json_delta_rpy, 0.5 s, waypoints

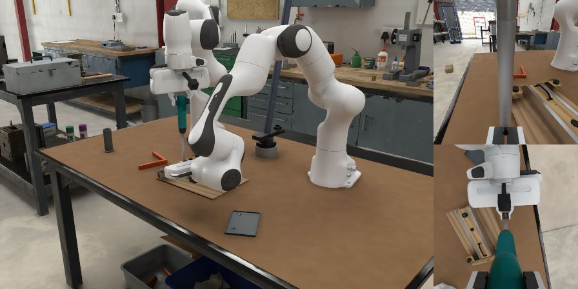R 561 79 364, 1 4 -100, 97 -26 0, 34. L 562 88 145, -21 -97 -14, -98 21 1, 3. Camera 1456 1135 686, -67 -67 -33, -70 71 -1

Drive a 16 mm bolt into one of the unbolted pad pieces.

{"right": {"position": {"x": -0.1, "y": 0.1, "z": 0.5}, "grip": 0.00}, "left": {"position": {"x": -0.2, "y": 0.1, "z": 4.8}, "rotation": {"roll": 0.0, "pitch": -0.1, "yaw": -0.1}, "grip": 0.07}}
